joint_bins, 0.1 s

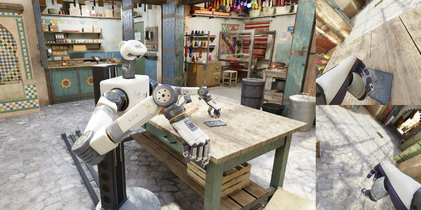R joints 58 65 -25 98 58 -95 30, 561 -460 252, 0 0 -100, 97 -26 0, 21, tips 15 22 125, 15 72 125, 7 43 75, -10 40 66, -21 39 59. L joints -26 72 29 102 78 -58 -6, 462 525 51, 0 0 -100, -99 14 0, 0, tips 18 -36 106, 19 -58 107, 6 -43 74, -10 -40 66, -21 -39 59. Torso joints 582. Base. Camera 696 -1052 609, -39 88 -28, 91 40 -1

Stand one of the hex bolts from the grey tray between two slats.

128 128 128 128 128 128 128 55 128 128 128 128 128 128 128 128 128 128 128 128 128 128 128 128 128 128 128 128 128 128 0 128 128 128 128 128 128 128 128 128 128 128 128 128 128 128 128 128 128 128
